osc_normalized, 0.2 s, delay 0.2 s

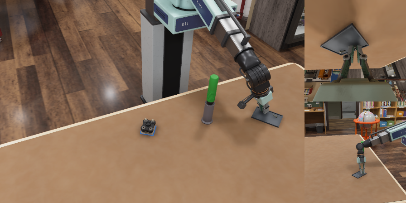R 602 89 23, -2 42 -91, -100 -4 0, 8. Base. Camera 1270 -720 879, -69 30 -66, 40 92 0

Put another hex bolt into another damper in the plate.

[0.013, -0.006, 0.001, 0.001, -0.001, 0.222, 0.87, 0.000, 0.000, 0.000]
